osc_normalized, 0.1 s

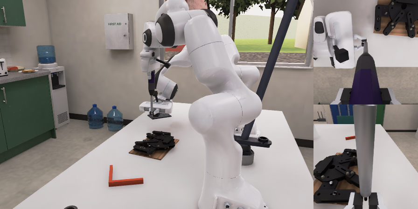R 506 -189 124, 0 99 -17, 100 0 0, 7. L 505 -179 337, 2 0 -100, 0 100 0, 34. Camera 17 1080 545, 33 -91 -26, -94 -34 -1

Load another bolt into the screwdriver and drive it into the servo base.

[0.000, 0.000, 0.000, 0.000, 0.000, 0.000, 0.57, 0.000, 0.001, 0.014, 0.000, 0.000, 0.000, 0.40]
